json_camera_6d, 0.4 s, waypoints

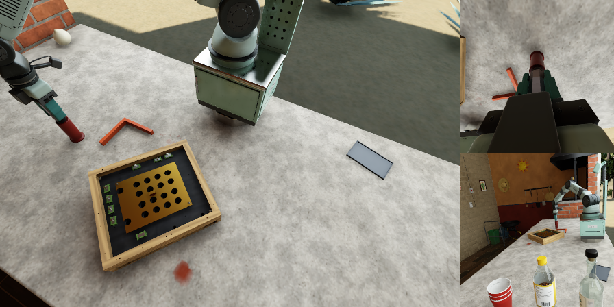R -553 -128 656, -7 54 84, -90 -40 18, 29. Camera 644, 6 -54 -84
{"arm": {"position": [-0.553, -0.128, 0.656], "rotation": [-0.433, 0.741, -0.512, -0.899, -0.398, 0.184], "gripper": 0.029}}

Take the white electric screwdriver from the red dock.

{"arm": {"position": [-0.551, -0.140, 0.637], "rotation": [-0.434, 0.741, -0.513, -0.898, -0.399, 0.184], "gripper": 0.000}}
